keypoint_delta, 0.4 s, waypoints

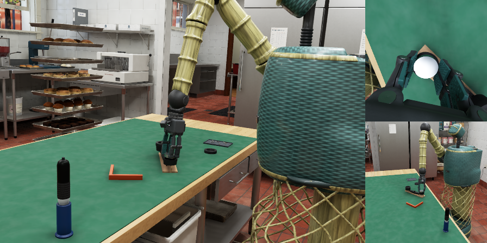R -30 439 1510, -10 99 -6, -56 0 83, 47. Base. Camera 523, 1 20 98, 100 -5 0

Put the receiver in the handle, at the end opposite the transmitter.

R500504500494500509505501493 B500500500
